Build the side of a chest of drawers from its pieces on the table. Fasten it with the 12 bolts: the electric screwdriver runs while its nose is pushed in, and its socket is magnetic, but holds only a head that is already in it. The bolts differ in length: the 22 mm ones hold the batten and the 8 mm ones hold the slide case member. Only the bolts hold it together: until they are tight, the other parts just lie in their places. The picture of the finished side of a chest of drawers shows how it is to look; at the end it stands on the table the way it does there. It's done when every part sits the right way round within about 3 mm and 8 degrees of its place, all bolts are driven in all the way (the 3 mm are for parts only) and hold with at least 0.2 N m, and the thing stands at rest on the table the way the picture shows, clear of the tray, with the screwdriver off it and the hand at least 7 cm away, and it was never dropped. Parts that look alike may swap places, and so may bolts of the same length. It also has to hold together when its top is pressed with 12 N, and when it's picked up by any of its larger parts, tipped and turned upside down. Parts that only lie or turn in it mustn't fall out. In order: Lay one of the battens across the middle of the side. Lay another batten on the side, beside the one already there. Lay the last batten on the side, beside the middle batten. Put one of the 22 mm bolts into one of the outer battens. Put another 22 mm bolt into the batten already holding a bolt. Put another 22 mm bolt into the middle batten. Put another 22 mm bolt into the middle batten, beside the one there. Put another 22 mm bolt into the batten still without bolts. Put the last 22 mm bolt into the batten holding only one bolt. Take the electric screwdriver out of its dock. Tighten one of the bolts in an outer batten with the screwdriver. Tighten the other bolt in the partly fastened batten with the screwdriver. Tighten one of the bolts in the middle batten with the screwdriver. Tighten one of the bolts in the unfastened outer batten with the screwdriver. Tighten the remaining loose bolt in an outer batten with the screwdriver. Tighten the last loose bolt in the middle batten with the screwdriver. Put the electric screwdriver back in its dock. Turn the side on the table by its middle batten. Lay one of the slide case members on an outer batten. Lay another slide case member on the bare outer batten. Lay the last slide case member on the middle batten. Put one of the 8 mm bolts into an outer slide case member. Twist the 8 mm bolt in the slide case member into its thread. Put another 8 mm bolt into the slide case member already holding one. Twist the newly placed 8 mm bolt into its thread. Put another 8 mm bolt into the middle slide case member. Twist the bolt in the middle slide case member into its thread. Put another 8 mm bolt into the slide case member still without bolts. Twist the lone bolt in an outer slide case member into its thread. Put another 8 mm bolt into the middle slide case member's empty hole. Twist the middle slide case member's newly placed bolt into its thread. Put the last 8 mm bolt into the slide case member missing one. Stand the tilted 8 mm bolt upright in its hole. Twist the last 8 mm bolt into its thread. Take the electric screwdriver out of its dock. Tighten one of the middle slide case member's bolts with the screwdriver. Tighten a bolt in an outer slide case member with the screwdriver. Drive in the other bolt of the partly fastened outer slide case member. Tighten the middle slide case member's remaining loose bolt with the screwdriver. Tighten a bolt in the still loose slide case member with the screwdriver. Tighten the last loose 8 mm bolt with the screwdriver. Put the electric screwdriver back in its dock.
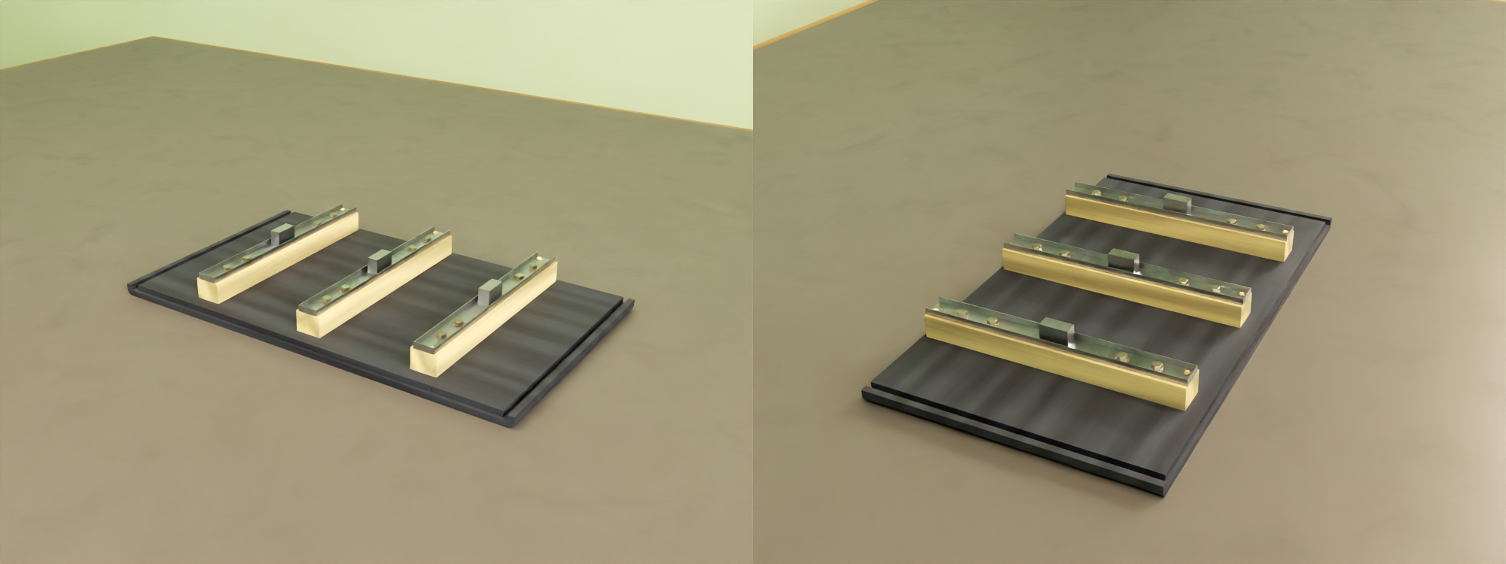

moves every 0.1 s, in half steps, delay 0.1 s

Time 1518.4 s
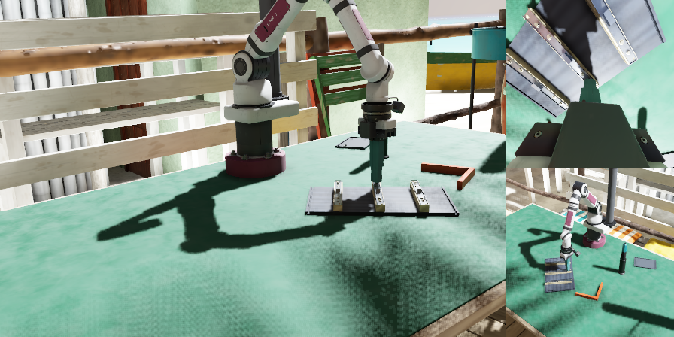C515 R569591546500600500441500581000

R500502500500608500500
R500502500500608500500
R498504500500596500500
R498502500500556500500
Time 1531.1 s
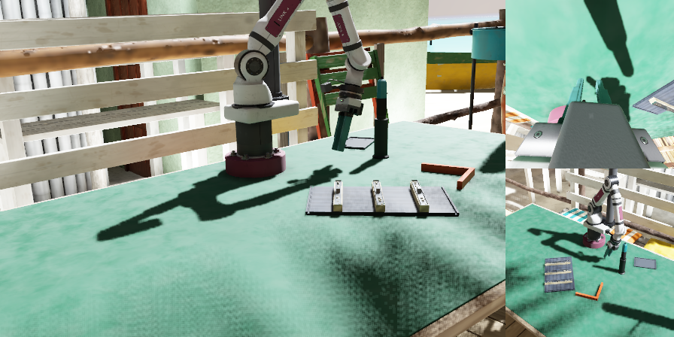C515 R557588617476595481537491408024

R512500555521402506500
R510502553519402506500
R508504553517402506500
R508504555515402506500
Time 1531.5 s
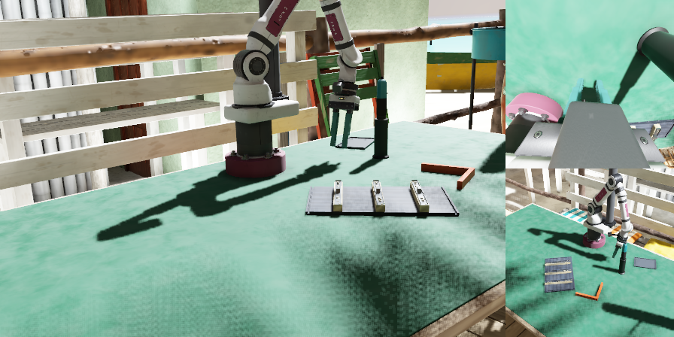C515 R559588627484597480585503447024

R508502555513400505500
R508500557511400505500
R511500563510402503500
R517502569510402503500
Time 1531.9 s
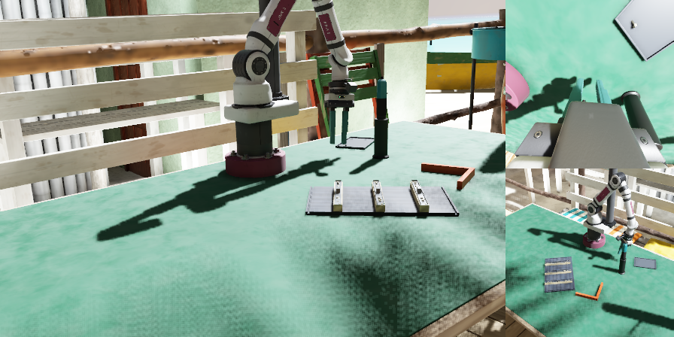C515 R561589640495598480596510526024

R528502575512406499500
R537502585516414496500
R536506575515432494500
R528512553513452495500
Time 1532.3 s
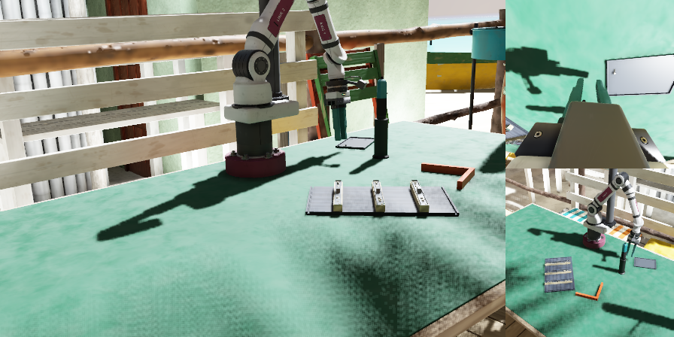C515 R565589654504599486564508577024

R518518532508474497500
R509524513504490498500
R504518504
R500508500502500500500
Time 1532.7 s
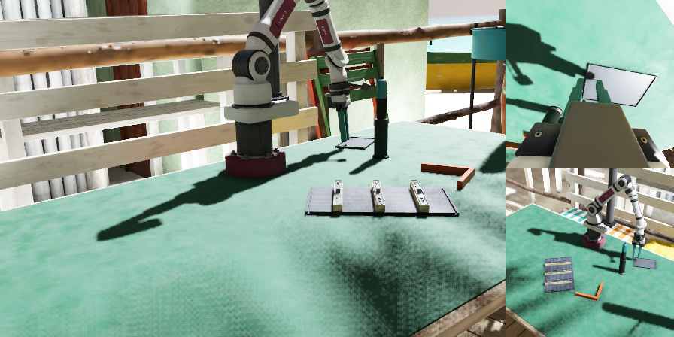C515 R570593664510599495538501593024

hold
hold
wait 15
R500500500500500500476
R500502502
